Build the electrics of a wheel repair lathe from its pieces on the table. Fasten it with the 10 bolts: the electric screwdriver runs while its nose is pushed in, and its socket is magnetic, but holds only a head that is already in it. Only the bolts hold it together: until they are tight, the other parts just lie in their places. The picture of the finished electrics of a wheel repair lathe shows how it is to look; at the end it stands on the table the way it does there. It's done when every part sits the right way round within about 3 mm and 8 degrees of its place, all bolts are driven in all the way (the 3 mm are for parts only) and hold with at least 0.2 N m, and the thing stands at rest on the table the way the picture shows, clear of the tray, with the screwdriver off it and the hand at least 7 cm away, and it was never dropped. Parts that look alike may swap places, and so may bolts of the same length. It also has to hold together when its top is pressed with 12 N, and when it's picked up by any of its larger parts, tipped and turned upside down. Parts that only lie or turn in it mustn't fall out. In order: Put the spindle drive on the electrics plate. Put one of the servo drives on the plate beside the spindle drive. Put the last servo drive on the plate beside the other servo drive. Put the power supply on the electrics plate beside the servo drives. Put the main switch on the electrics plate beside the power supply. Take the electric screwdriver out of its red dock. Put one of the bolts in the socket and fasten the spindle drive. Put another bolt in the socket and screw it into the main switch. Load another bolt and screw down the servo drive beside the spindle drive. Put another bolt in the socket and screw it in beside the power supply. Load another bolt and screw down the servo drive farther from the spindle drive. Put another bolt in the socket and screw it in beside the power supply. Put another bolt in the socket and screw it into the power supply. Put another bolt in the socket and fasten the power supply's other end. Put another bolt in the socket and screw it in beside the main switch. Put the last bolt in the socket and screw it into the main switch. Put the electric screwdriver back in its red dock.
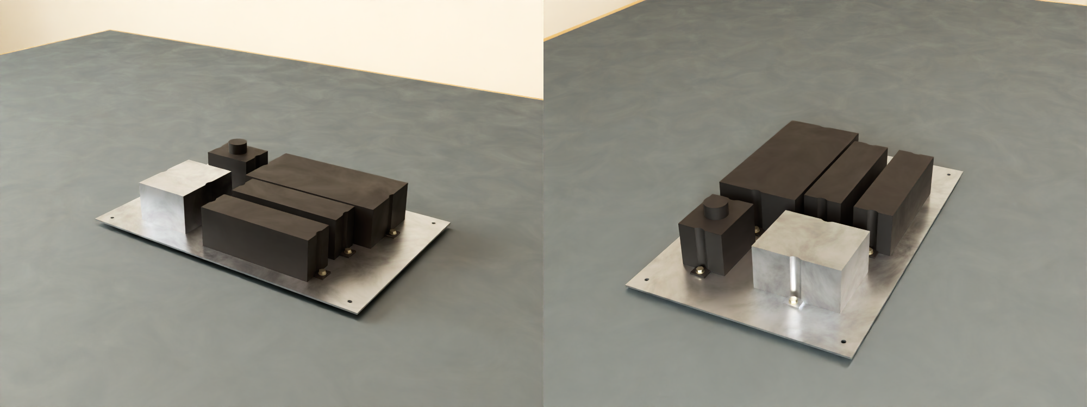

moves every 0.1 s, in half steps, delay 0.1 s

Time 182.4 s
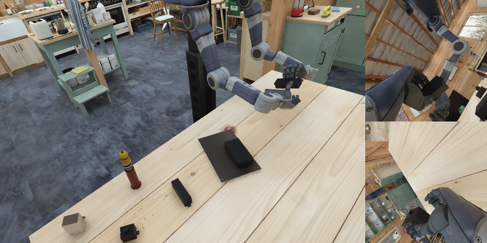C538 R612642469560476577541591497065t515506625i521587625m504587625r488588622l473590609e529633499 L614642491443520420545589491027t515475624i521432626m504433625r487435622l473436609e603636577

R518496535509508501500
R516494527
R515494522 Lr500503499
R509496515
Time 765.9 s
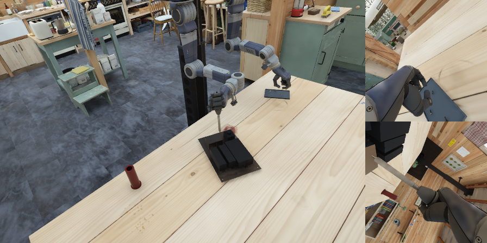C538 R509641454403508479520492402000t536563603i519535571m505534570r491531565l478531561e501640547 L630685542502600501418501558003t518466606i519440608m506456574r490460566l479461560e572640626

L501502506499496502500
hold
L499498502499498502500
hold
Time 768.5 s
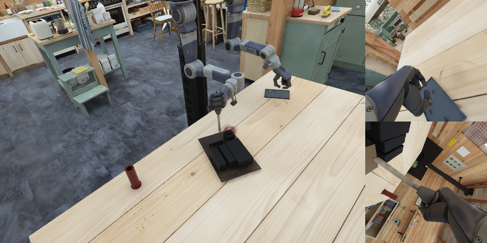C538 R509641454403508479521492402000t536563603i520535571m505534570r491531565l478531561e501640548 L631685542500600500417500556003t518466606i519440608m506456574r490460566l479461560e571640626

Rr499511490
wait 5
R498496499
R490496489
R479498474
R470498461
R465498455498500499500
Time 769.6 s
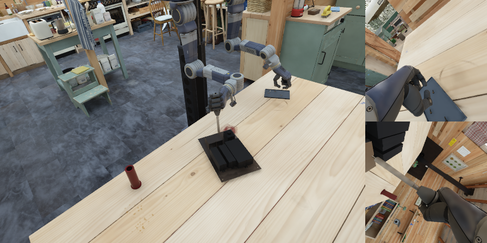C538 R506641449403508479520492402000t536563603i520535571m505534570r491531565l478531561e502640546 L631685542500600500417500556003t518466606i519440608m506456574r490460566l479461560e571640626

R465500451
R467502452
R477510466r500511490
R489520481
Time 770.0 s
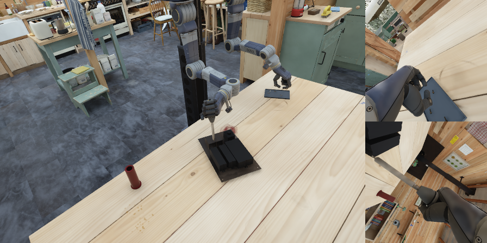C538 R499642439402507480520492402000t536563603i520535571m505534570r491531565l478531561e504639542 L631685542500600500417500556003t518466606i519440608m506456574r490460566l479461560e571640626

R495528492
R498530499
R500530500
R501528498r499511490
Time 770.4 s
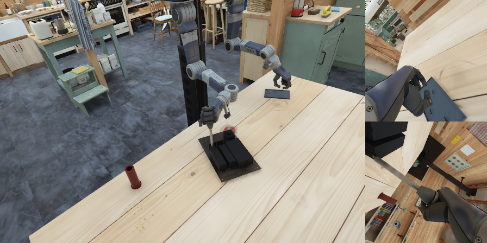C538 R498649437402507479520492402000t536563603i520535571m505534570r491531565l478531561e504638541 L631685542500600500417500556003t518466606i519440608m506456574r490460566l479461560e571640626

R503522499
R503516499
R502514497m501508487
R502512494l502510489
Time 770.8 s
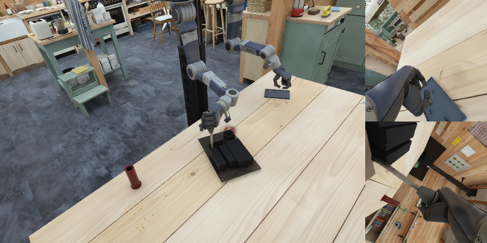C538 R499654436403507479520492402000t536563603i520535571m505534570r491531565l478531561e505638539 L631685542500600500417500556003t518466606i519440608m506456574r490460566l479461560e572640626

R503508495
R504506498
R503506499
R502506501m500509487
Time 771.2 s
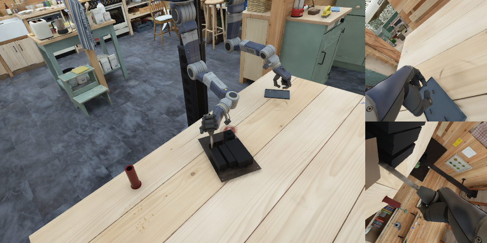C538 R499656435403507479521493402000t536563603i520535571m506534570r491531565l478531561e505638538 L631685542500600500417500556003t518466606i519440608m506456574r490460566l479461560e572640626

R499506504
R498504506
R499504509r498511490
R499502509
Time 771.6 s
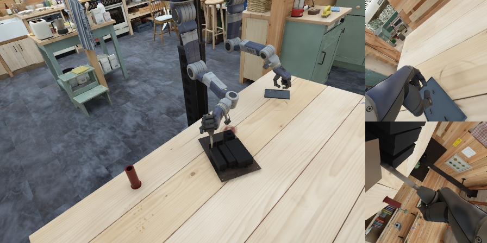C538 R499656436403508479521492403000t536563603i520535571m506534570r491531565l478531561e505638539 L631685542500600500417500556003t518466606i519440608m506456574r490460566l479461560e572640626

R497502508
R499502509l501510490
R498502511
Rm499508487
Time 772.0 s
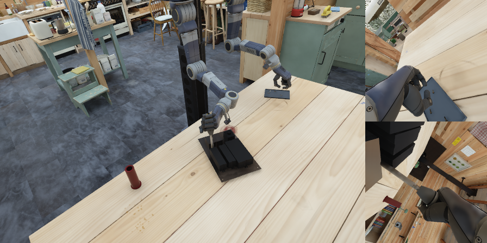C538 R498656436403508479520491403000t536563603i520535571m506534570r491531565l478531561e505638540 L631685542500600500417500556003t518466606i519440608m506456574r490460566l479461560e572640626

R498504503
R499504497r499511490
R501504496
hold
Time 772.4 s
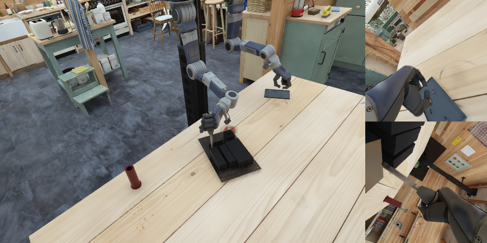C538 R499656437403508479520491403000t536563603i520535571m505534570r491531565l478531562e505638539 L631685542500600500417500556003t518466606i519440608m506456574r490460566l479461560e572640626

R500502500
R500502500
Rm500508487r500511489
hold
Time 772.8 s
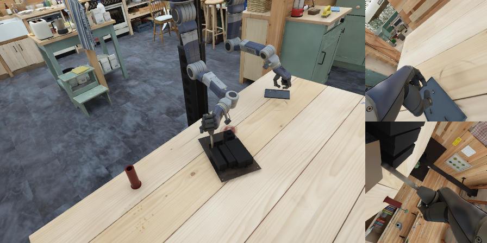C538 R499657436403508479521492403000t536563603i520535571m505534570r491531565l478531561e505638539 L631685542500600500417500556003t518466606i519440608m506456574r490460566l479461560e572640626

hold
hold
hold
hold
Rm501508487
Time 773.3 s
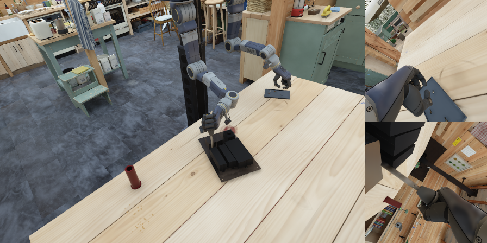C538 R499657436403508479521492403000t536563603i520535571m505534570r491531565l478531561e505638539 L631685542500600500417500556003t518466606i519440608m506456574r490460566l479461560e572640626

hold
Rl501509489
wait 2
Ri502508485r499511490
hold
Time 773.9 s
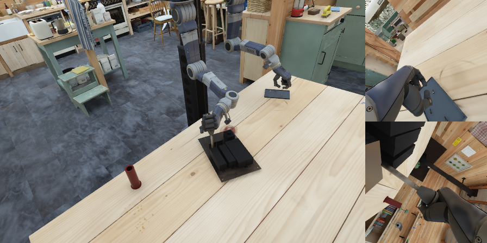C538 R499657436403508479521492403000t536563603i520535571m506534570r491531565l478531561e505638539 L631685542500600500417500556003t518466606i519440608m506456574r490460566l479461560e572640626

Rm500509487
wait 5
Rm499508487r498511490
hold
hold
Rr499511490
hold
hold
R497500501
R496494502i501508485m500509487l502510490
R498492503
R500490500
R499490497
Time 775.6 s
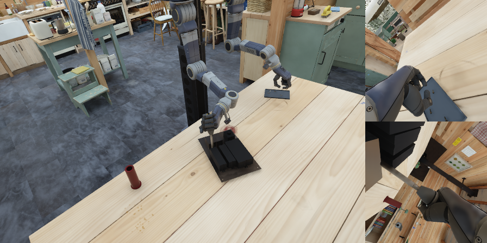C538 R499656436403508479521492402000t536563603i520535571m505534570r491531565l478531561e505638539 L631685542500600500417500556003t518466606i519440608m506456574r490460566l479461560e572641626

R496492495
R496498495
R498504499498500499500
R500506500t499503498
